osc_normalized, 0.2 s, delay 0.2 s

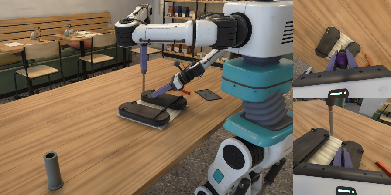R 488 184 60, 57 58 -58, 71 -70 0, 7. L 487 255 227, 1 0 -100, 92 -40 0, 32. Base. Camera -483 880 565, 76 -51 -40, -55 -83 0

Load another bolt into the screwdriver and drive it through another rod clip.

[0.000, 0.000, 0.000, 0.000, 0.000, 0.000, 0.86, -0.015, 0.063, -0.063, 0.000, 0.000, 0.000, 1.00, 0.000, 0.000, 0.000]
